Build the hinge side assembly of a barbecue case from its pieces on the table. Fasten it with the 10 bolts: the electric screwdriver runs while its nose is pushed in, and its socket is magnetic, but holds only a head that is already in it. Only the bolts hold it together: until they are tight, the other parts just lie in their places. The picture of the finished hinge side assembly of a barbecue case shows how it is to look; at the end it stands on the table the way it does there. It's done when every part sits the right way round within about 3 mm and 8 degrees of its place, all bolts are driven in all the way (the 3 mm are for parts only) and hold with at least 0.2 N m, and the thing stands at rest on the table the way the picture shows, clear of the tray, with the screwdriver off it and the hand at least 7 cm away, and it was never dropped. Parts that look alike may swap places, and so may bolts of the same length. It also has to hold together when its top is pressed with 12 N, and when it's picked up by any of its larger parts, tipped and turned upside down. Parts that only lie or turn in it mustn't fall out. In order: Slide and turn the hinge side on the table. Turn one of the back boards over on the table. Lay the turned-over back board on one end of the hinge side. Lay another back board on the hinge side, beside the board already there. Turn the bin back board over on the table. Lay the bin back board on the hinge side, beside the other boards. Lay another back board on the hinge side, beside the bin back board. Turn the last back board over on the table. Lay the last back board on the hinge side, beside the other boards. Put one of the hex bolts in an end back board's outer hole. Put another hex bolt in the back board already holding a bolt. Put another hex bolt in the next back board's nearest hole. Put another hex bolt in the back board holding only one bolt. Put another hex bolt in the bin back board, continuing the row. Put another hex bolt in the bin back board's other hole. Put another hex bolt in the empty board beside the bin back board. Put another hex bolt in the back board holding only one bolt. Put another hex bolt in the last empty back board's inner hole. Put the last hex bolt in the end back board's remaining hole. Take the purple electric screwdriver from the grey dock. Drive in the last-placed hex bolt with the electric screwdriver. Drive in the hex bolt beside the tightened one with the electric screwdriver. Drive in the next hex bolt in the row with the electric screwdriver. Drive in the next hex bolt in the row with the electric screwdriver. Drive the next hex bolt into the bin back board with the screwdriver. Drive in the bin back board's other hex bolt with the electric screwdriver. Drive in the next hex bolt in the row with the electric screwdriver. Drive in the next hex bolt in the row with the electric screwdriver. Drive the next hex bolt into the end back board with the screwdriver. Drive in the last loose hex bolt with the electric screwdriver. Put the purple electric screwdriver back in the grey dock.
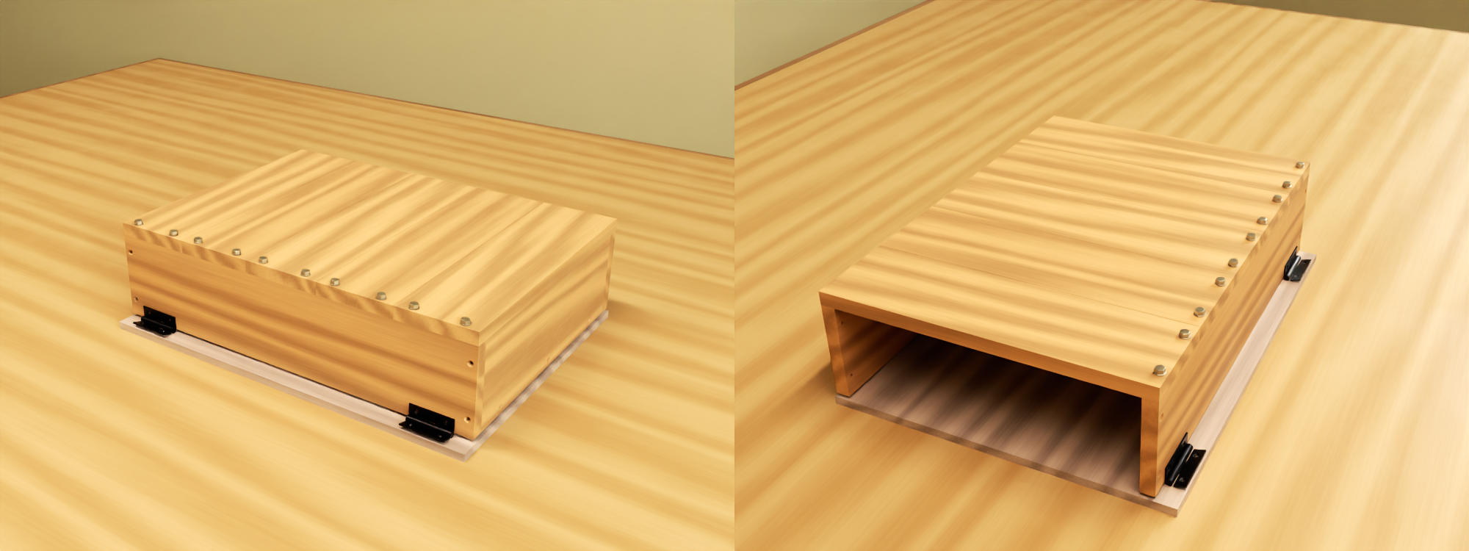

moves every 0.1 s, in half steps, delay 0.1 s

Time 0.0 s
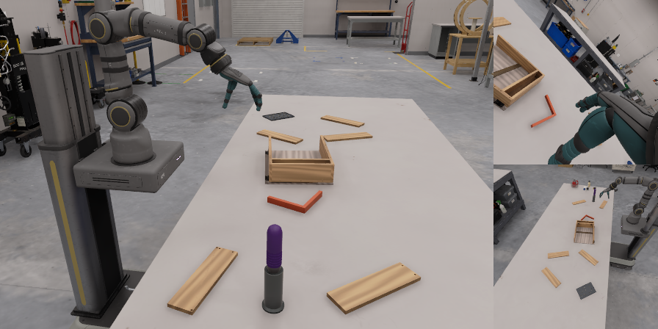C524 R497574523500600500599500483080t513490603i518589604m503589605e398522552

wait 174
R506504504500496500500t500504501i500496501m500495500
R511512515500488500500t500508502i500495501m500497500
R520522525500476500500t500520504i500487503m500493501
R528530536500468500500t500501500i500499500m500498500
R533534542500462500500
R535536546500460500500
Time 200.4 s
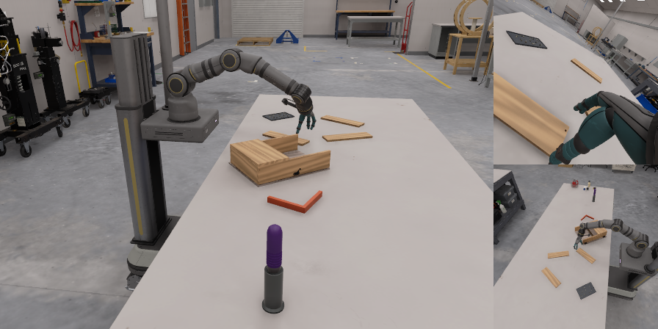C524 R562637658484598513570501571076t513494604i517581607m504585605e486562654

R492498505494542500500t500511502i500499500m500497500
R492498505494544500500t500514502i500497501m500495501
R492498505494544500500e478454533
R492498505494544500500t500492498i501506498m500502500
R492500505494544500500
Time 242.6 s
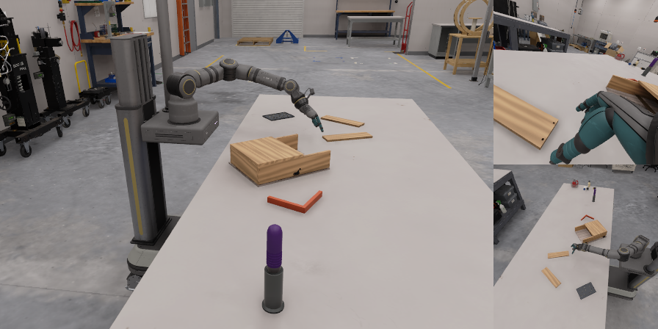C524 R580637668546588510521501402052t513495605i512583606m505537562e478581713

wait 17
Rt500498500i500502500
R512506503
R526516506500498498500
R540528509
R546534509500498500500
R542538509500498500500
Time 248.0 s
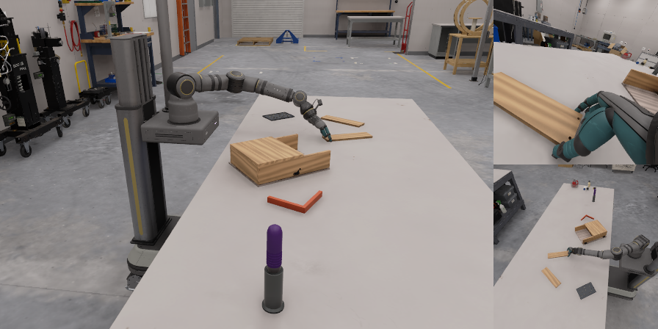C524 R591651670546588511523500403041t514502605i513575605m505537562e485594703

Rt499510500i500491501m500500497
Rt499513500i500489500
Ri500490500m500500497
Rt500512500m500500497
hold
Rm500500497
hold
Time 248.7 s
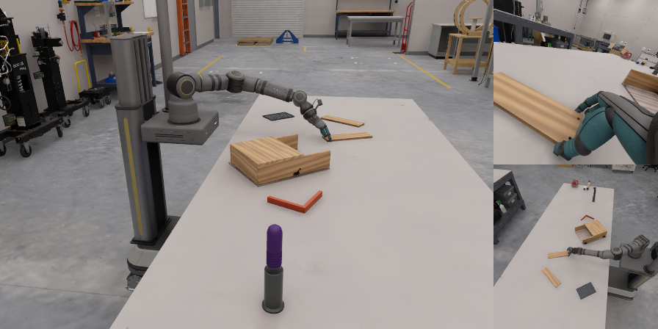C524 R591651670546588511523500403038t514505605i513574606m505537557e485594703

Rm500500498
R500502500500502500500m500500498
Rm500500498
Rm500500498
R500502498i501490500m500501498
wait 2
Ri500490500
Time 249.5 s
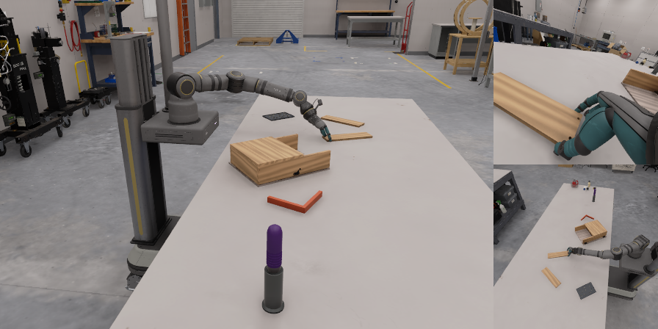C524 R591651670546588511523501403039t513505605i513574606m505538553e485594703

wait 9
R496500498
R480494497500506500500
R460488495500514500500
R440486496500522500500
R428490495500528500500
R420496493500530500500
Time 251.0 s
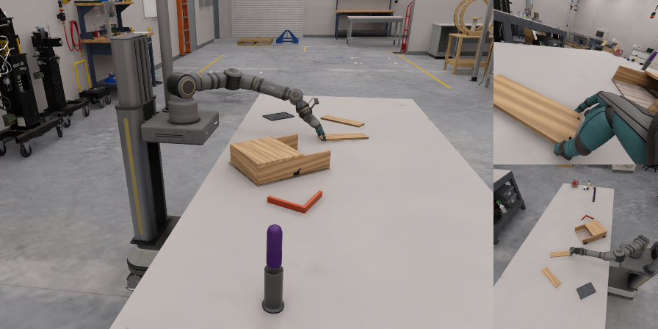C524 R584649670547588507514501401039t513505605i513574606m505538553e482592709

R420498493500530500500
R420498493500530500500
R420498493500530500500
R420498493498530500500t501511500e455508539
R418498495498530502500
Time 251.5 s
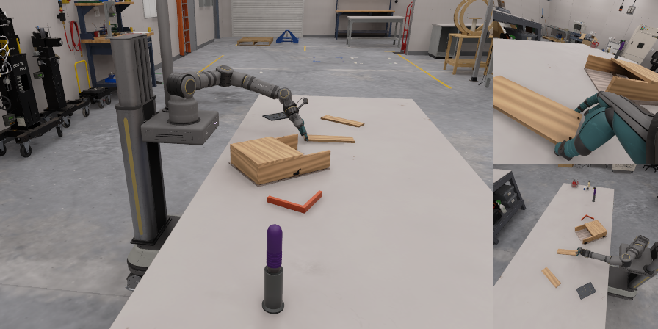C524 R566649668548588497491501400039t513505605i513574606m505538553e472590720

R420500495500530502500
R420498493500530502500
R422500493500530500500
R424500493500530500500t502511500
R432500494500528500500
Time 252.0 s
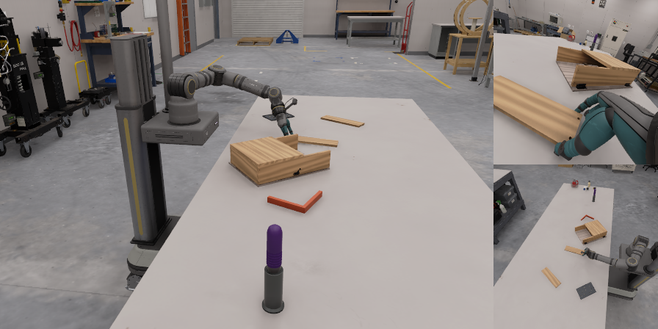C524 R547649667546588486469501405039t513505605i513574606m505538553e462591727

R442502494500524502500e473510514
R458508495500516502500
R472512498500510502500
R486508497500506500500
hold
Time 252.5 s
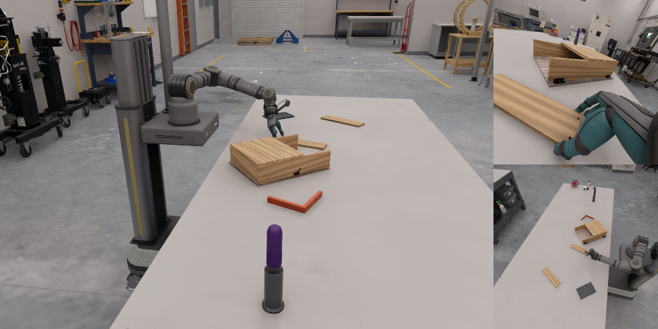C524 R537650666543588479456500410039t514505605i513574606m505538553e456592730

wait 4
R500500498t501510500i500491500
Rt500505500i500496500
Rt500499500i500501500
Ri500501500
Rt500498500i500501500
Rt500498500i500502500
Rt500496500i500504500
Rt500491500i500508500m500499504
Rm500498506
Rm500499507
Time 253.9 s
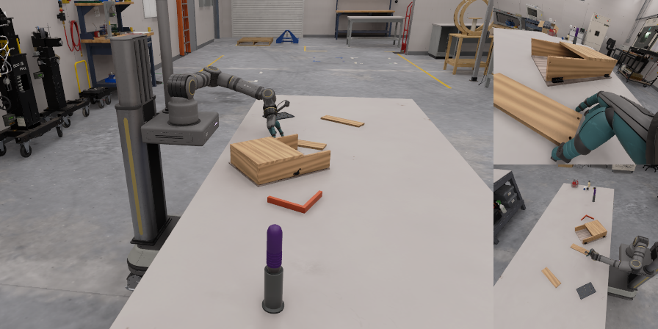C524 R536651666543588479455501411051t513497605i513583605m505537554e455592731

Rt499499500m500500505
Rm500500504
hold
R502486498m500500502
R502466498
R502450498
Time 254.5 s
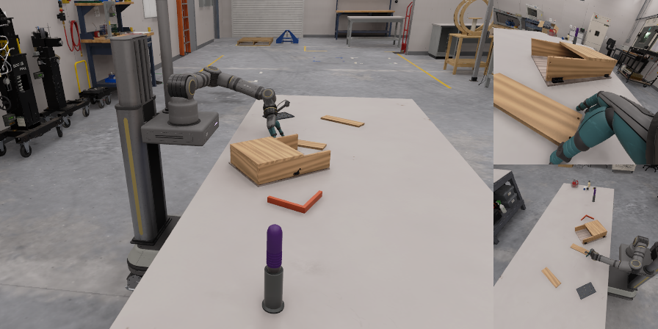C524 R536650666543588479455500411054t513494605i513585605m505536562e455592731

R500444498
R500448498
R500456498
R500470498
hold
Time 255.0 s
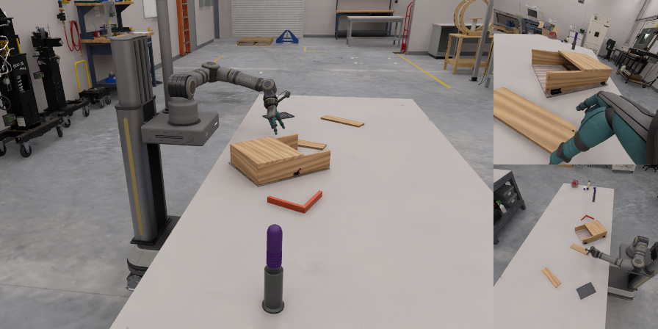C524 R536639666543588479455501411054t512494605i513585605m505536562e454587731

hold
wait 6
Rm500500503
Rt500498500i502502500m499503517
Rt500497499i504503499m498521535
Rt500496499i505504499m499541538
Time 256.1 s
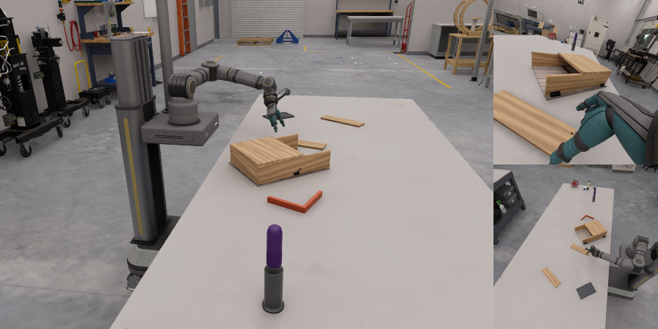C524 R536637666543588479455500411054t512494605i513585605m505536567e454586731

Ri502504499m499549526
Ri502504499m500532509
Rm500518500
Rm500508499
hold
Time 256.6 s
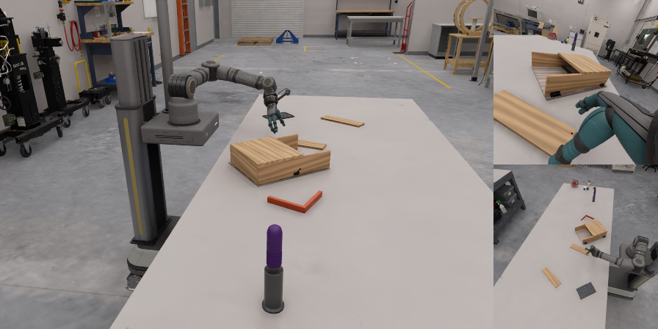C524 R536637666543588479455500411080t512490603i518589604m504585605e454586731

Ri500499500m500499500
R502500496500496504500t500504501i500495501m500495500
R504500496499486508500
R506498494499476512500t500505501m500499500
R507498492499470514500t500508501i500496501m500499500
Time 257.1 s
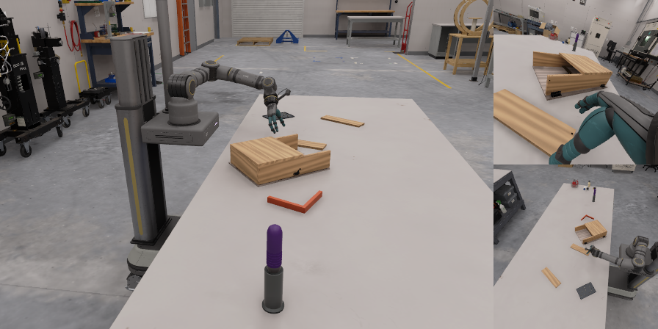C524 R537637666541589480458499409080t512493604i518585605m503585605e454585731

R509498493499466518500t500501500i500499500m500499500
R510498493499462518500
R510498493499460520500
R511498491499462518500e507470490
R511498491499462520500
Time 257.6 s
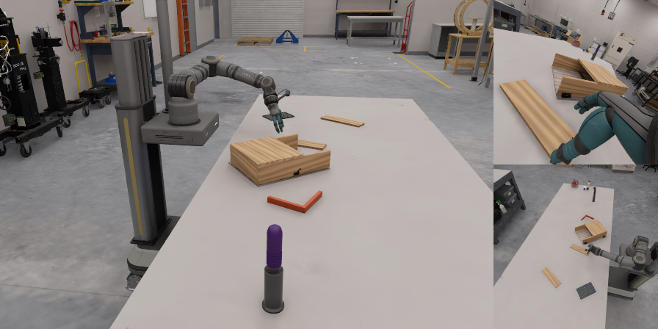C524 R539637665533594490484495401075t513496604i518583605m504584605e455579730

R510498493499462518500
R510498493499460520500
R510498493499462518500
R512498493501462518500
R512498493501462518500
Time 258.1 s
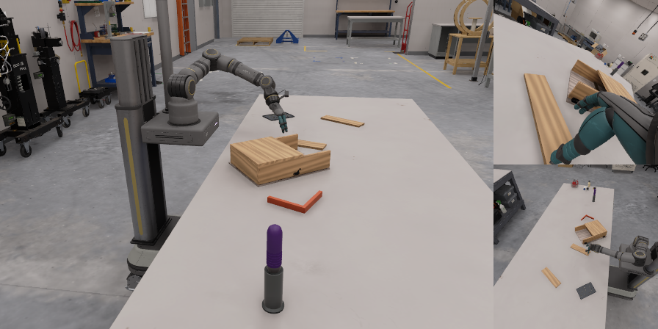C524 R541637664520598497515493401076t513495604i518583605m504584605e457571726

R512498493499460520500
R512498495499460520500
R510498495499460518500
R510498495499460516500
R510498495499460512500
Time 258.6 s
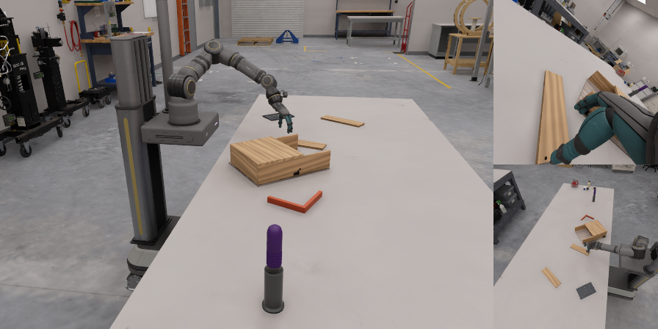C524 R543637664506600500545498411076t513495604i518583605m504584605e461561719

R510500495499458508500
R509500493500458504500
R509500493500458500500
R509500493502458500500
R508500495502456500500
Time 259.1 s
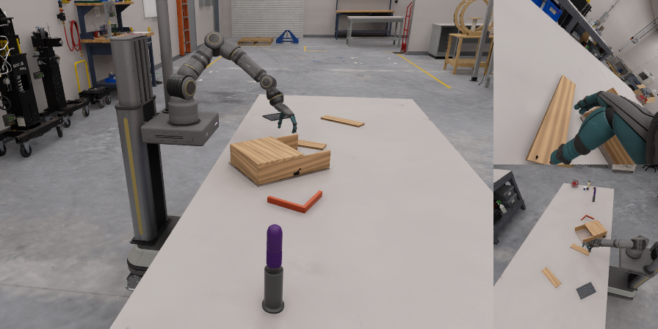C524 R544638663499600500572500430076t513495604i518583605m504584605e463551709

R506500494502456500500
R508498495500456498500
R508498495500458500500
R508498495502458500500
R508498495502456500500
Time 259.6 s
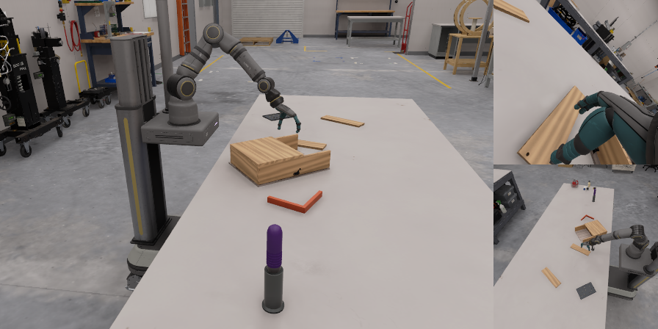C524 R546638662499600500591500458076t513495604i518583605m504584605e464540690

R508496495502456500500
R508496495500456500500
R510498495502456500500
R510500495502458500500
R510500495502458500500
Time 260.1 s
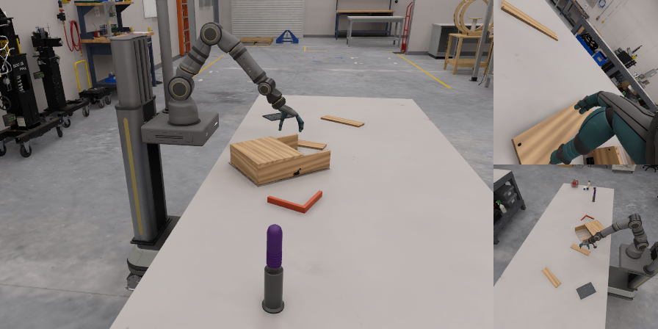C524 R548638661499600499600501492076t513495604i518583605m504584605e464537667

R508500497502456500500
R508498495502456500500
R508498495502456500500
R508498495502458500500
R508500497502458500500
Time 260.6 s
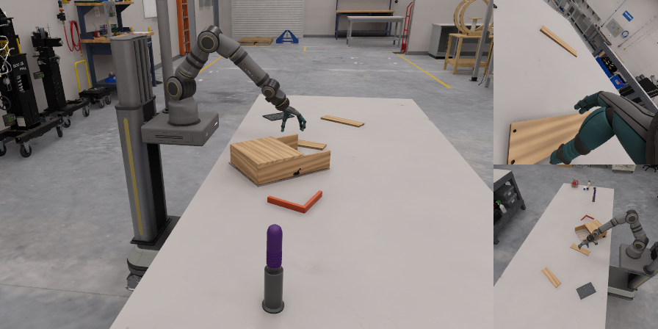C524 R549637660499600499597501525076t513495604i518583605m504584605e464541649

R508500495502458500500
R508500495502456500500e511532461
R510500495502456498500
R510500495502456500500
R508502497500458500500
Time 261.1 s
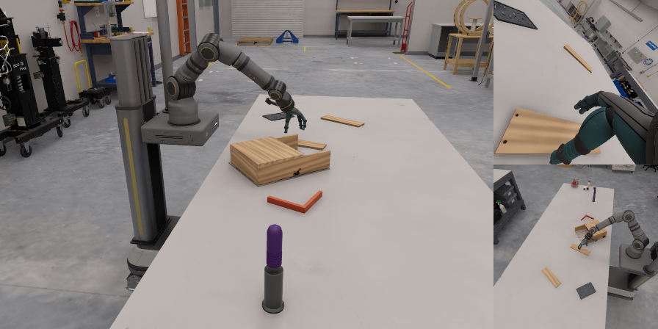C524 R551637659500600500583501556076t513495604i518583605m504584605e466548639

R508500495500458500500
R506500496500460500500
R506500494500462500500
R506500496500466500500
R506500498500472500500
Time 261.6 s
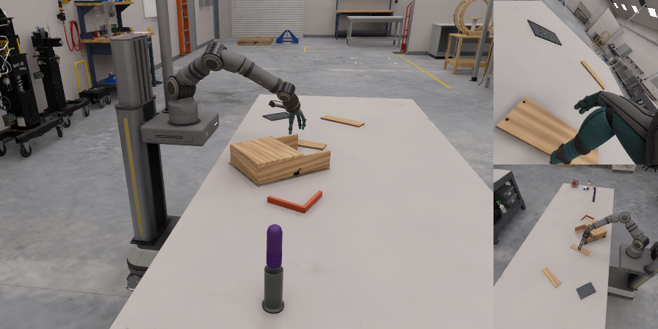C524 R553637658500600499560500580076t513495604i518583605m504584605e470556635

R506500498500476500500
R504498498500484500500
hold
hold
hold
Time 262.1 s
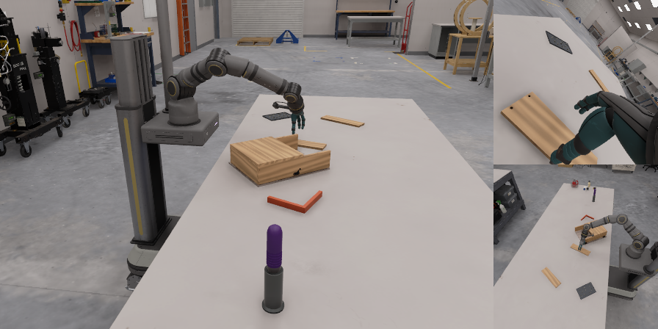C524 R554637657500600500546500589076t513495604i518583605m504584605e473561634

hold
hold
hold
hold
hold
hold
hold
R500500500
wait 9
R500510498
R500528498500498500500
R500544496
R500552496
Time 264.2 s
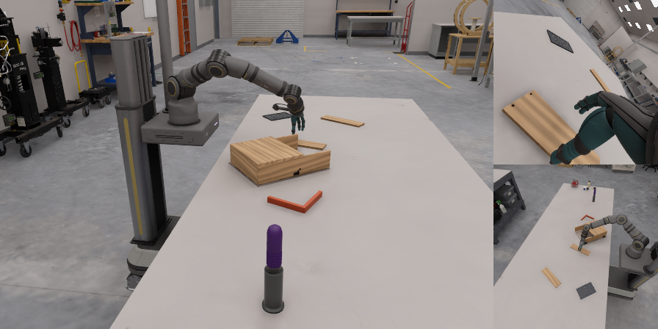C524 R554640657500600499545500589076t513495604i518583605m504584605e473562634

R500548498500498500500
R500540500
R500528500
hold
hold
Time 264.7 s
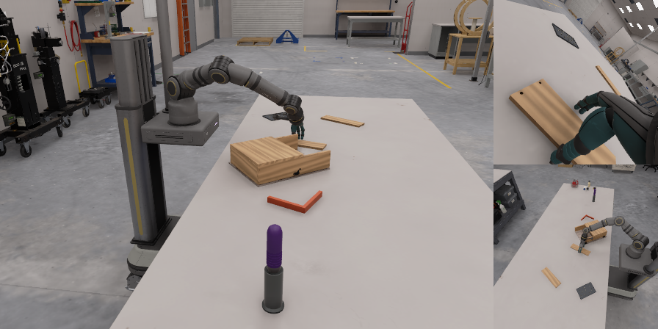C524 R554650657500600500544500590076t513495604i518583605m504584605e476568633

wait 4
R500500500
R500504500
R500506500
R500506500
R500506500
R500506500
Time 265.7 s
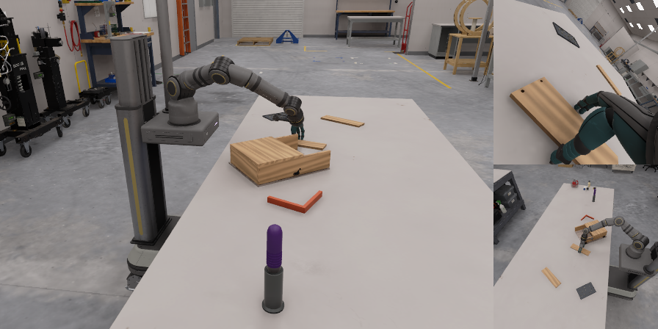C524 R554651657500600499544501590076t513495604i518583605m504584605e476568633

R500506498
R500498498
hold
R500498500
hold
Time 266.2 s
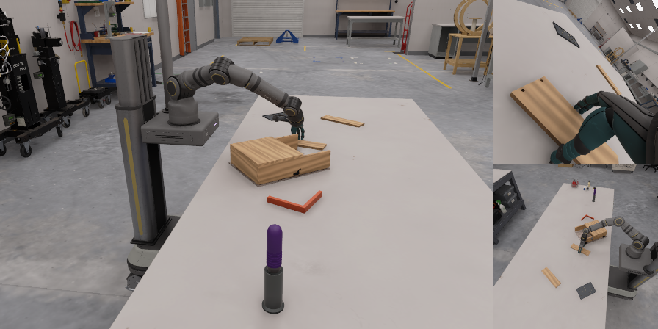C524 R554651657500600500544500590076t513495604i518583605m504584605e476569632

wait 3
Rt500504500i500496500m500496500
R498500498502500500500t500510500i500490500m500490500
Rt500512500i500488500m500488500
Rt500504500i500498500m500498500
R500498500t500509500i499495500m500498500
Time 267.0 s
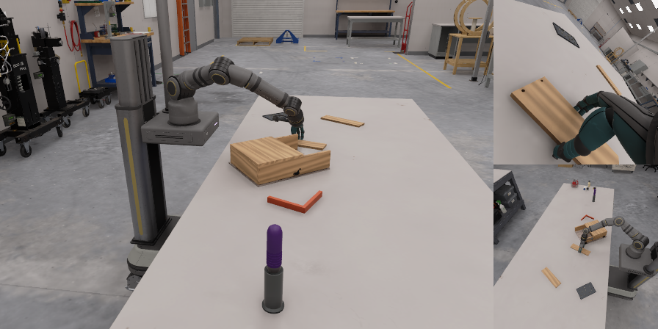C524 R554651657500600500544500590060t513503605i518575605m504576605e476569632

Rt501518500i499490500m500497500
Rt501522499i499486500m500494500
Rt501522498i500484499m500491499
Ri500483499
R500494500
R500476500
R500456500t501522497
